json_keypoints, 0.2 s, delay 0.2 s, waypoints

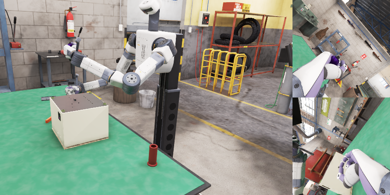R 569 -114 163, -13 97 21, 99 14 -2, 0, tips 18 38 106, 20 50 108, 7 43 68, -10 41 61, -21 40 55. L 555 -85 457, -57 -82 8, -82 56 -11, 0, tips 35 -64 102, 20 -38 68, 5 -36 68, -9 -32 63, -22 -31 61. Base. Camera 851 1444 655, -45 -83 -32, -89 46 5
{"right": {"points": [585.1, -230.0, 137.5, 559.2, -115.3, 163.4, 579.0, -112.5, 163.0], "thumb": [17.6, 38.4, 105.7], "index": [20.0, 49.9, 107.8], "middle": [6.7, 43.3, 68.4], "ring": [-9.9, 41.4, 60.7], "little": [-21.5, 40.0, 54.9]}, "left": {"points": [623.6, 13.5, 447.5, 547.0, -79.0, 456.3, 563.4, -90.2, 458.6], "thumb": [35.2, -64.1, 102.4], "index": [19.7, -37.7, 67.8], "middle": [5.2, -36.5, 67.5], "ring": [-9.3, -32.5, 63.0], "little": [-21.8, -30.8, 60.7]}, "base": [0.0, 0.0, 0.000]}

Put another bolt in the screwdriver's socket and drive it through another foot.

{"right": {"points": [610.2, -193.1, 135.3, 570.2, -82.3, 160.1, 589.5, -77.0, 159.5], "thumb": [17.5, 40.3, 104.5], "index": [19.3, 48.1, 106.9], "middle": [6.7, 43.3, 69.0], "ring": [-10.0, 41.6, 60.5], "little": [-20.9, 40.2, 55.4]}, "left": {"points": [611.0, -37.3, 445.5, 527.3, -123.6, 453.3, 542.8, -136.0, 455.6], "thumb": [33.9, -65.2, 102.0], "index": [21.0, -43.8, 58.0], "middle": [4.6, -46.5, 58.6], "ring": [-11.2, -42.7, 52.4], "little": [-22.0, -41.8, 46.9]}, "base": [0.1, 0.3, -0.001]}
